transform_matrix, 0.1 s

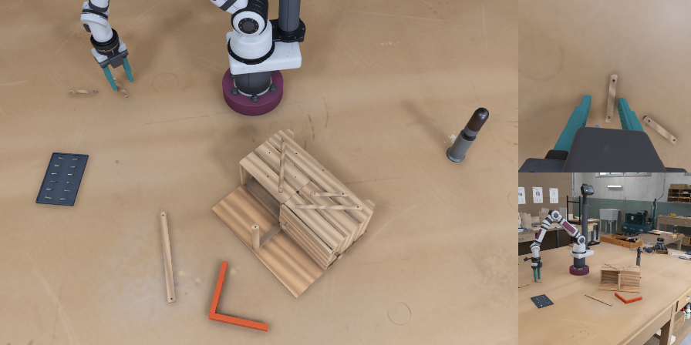R -70 -367 23, 1 1 -100, 48 -88 0, 40. Camera 879 -82 1090, -49 5 -87, 13 99 -1
matrix: 0.877 0.481 0.005 -0.070 0.481 -0.877 0.006 -0.367 0.007 -0.003 -1.000 0.023; gripper: 0.040

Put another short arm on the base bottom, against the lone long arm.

matrix: 0.872 0.489 -0.004 -0.070 0.489 -0.872 -0.002 -0.366 -0.005 -0.001 -1.000 0.016
